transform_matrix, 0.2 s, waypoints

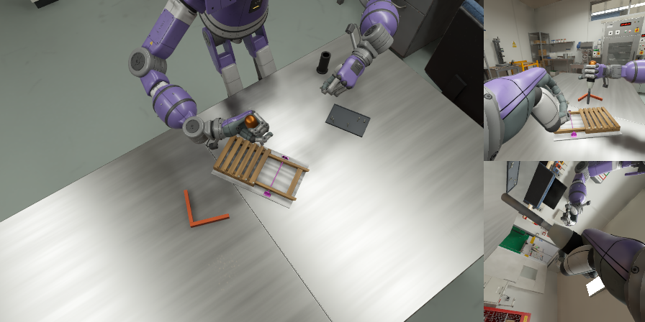R 518 -274 268, 95 29 6, -30 93 20, 0, tips 35 63 103, 20 36 70, 5 35 69, -9 32 63. L 462 -39 256, -23 -64 -73, -63 67 -39, 0, tips 18 -41 105, 19 -53 107, 6 -45 62, -10 -43 56. Base. Camera 899 -590 1100, -39 22 -89, 55 84 -3
right matrix: -0.004 -0.299 0.954 0.518 0.212 0.932 0.293 -0.274 -0.977 0.203 0.060 0.268; gripper: 0.000; thumb: 0.035 0.063 0.103; index: 0.020 0.036 0.070; middle: 0.005 0.035 0.069; ring: -0.009 0.032 0.063
left matrix: -0.741 -0.631 -0.230 0.462 -0.372 0.671 -0.642 -0.039 0.559 -0.390 -0.732 0.256; gripper: 0.000; thumb: 0.018 -0.041 0.105; index: 0.019 -0.053 0.107; middle: 0.006 -0.045 0.062; ring: -0.010 -0.043 0.056
base: 0.000 0.000 0.000

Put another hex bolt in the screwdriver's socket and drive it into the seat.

right matrix: -0.010 -0.315 0.949 0.521 0.295 0.906 0.304 -0.246 -0.956 0.283 0.084 0.274; thumb: 0.034 0.066 0.102; index: 0.021 0.046 0.055; middle: 0.006 0.045 0.056; ring: -0.010 0.044 0.054
left matrix: -0.530 -0.799 -0.284 0.472 -0.490 0.562 -0.667 -0.065 0.692 -0.214 -0.689 0.231; thumb: 0.019 -0.047 0.102; index: 0.020 -0.049 0.104; middle: 0.006 -0.045 0.063
